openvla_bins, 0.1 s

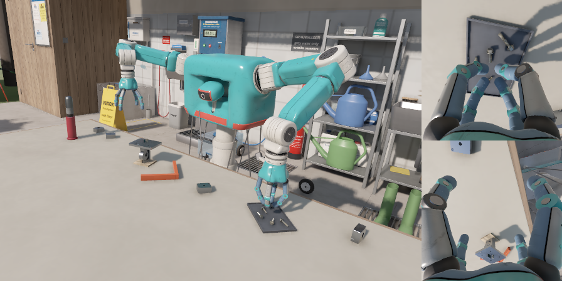R -376 -161 1366, -5 95 31, 96 14 -26, 120, tips 0 -67 123, 67 0 124, 0 67 123, -67 0 123. L 171 177 858, -6 95 31, 42 -26 87, 17, tips 0 15 123, 15 0 123, 0 -15 123, -15 0 123. Base. Camera 470, 6 -95 -31

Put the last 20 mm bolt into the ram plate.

128 128 128 128 128 128 243 128 128 128 128 128 128 128 128 128 128 128 128 127 128 129 128 128 128 34 128 128 128 128 128 128 128 128 128 128 128 128 128 128 128
